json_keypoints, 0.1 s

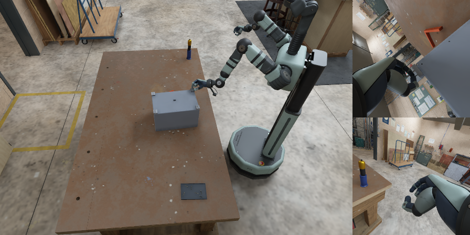R 523 -481 271, 52 27 -81, 68 -71 20, 5, tips 14 26 91, 15 52 92, 5 36 62, -8 34 55. L 601 304 210, 60 74 -28, -77 64 5, 0, tips 15 -33 90, 16 -44 92, 6 -37 59, -9 -34 52. Base. Camera 176 1439 1251, 29 -60 -75, -90 -44 0
{"right": {"points": [459.9, -513.6, 368.4, 513.9, -471.7, 268.9, 531.1, -489.6, 274.0], "thumb": [14.5, 26.3, 90.6], "index": [15.1, 52.4, 91.7], "middle": [5.4, 36.2, 62.4], "ring": [-8.2, 33.7, 55.3]}, "left": {"points": [528.4, 214.6, 243.6, 593.3, 310.3, 210.1, 608.6, 297.5, 209.2], "thumb": [15.0, -33.0, 90.2], "index": [15.8, -43.8, 91.7], "middle": [5.6, -36.6, 58.6], "ring": [-8.7, -34.2, 51.7]}, "base": [0.0, 0.0, 0.000]}

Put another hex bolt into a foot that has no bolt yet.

{"right": {"points": [460.6, -512.9, 365.8, 514.8, -471.1, 266.5, 531.7, -488.7, 271.4], "thumb": [14.6, 26.8, 90.6], "index": [15.1, 52.4, 91.6], "middle": [5.4, 36.2, 62.5], "ring": [-8.2, 33.6, 54.6]}, "left": {"points": [528.5, 214.4, 241.4, 593.2, 310.3, 207.9, 608.8, 297.3, 206.9], "thumb": [15.2, -35.3, 89.4], "index": [15.8, -42.6, 90.5], "middle": [5.5, -36.7, 58.0], "ring": [-8.7, -34.2, 51.2]}, "base": [-0.1, 0.3, 0.000]}
